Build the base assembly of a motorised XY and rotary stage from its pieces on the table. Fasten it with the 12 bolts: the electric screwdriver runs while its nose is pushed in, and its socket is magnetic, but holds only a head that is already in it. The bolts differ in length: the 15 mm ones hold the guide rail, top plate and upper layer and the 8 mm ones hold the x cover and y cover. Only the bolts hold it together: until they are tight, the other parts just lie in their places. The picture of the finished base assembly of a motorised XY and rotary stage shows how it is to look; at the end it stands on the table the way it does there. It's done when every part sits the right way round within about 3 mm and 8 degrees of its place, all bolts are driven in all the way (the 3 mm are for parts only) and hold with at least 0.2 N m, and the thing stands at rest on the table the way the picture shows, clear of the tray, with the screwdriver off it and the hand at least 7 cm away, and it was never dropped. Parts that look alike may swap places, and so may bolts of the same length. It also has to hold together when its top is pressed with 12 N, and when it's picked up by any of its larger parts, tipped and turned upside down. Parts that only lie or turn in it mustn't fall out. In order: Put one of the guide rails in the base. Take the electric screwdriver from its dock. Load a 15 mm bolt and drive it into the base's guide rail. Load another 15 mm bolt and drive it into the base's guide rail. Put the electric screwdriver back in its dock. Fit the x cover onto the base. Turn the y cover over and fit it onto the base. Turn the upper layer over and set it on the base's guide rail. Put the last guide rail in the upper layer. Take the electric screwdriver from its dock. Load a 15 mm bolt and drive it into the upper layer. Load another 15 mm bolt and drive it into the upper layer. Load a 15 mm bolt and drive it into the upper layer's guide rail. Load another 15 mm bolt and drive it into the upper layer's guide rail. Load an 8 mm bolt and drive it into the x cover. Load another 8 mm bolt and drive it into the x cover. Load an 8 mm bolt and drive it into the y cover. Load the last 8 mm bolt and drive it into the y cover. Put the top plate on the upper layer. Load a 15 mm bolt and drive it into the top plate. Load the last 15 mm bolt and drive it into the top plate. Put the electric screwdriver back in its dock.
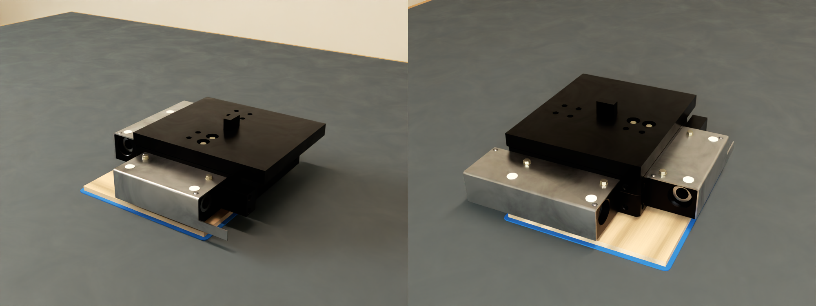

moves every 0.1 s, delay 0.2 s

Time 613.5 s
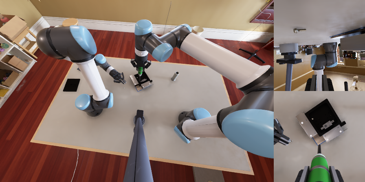C565 R508635352499600502599501488031 L471692358574520435567489573008

L499506497528524496500
L499506497527525496500
L499506497527525496500
L499506497526525495500
L499506498525525496500
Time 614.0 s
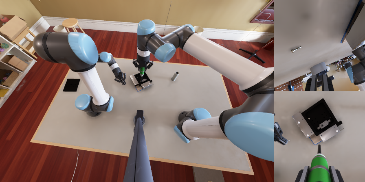C565 R510635351500600502599500488031 L470695356546550427586456525008

L499506498525525496500
L499506498525525496500
L499506498525526497500
L499505498524526498500
L499505499523525498500
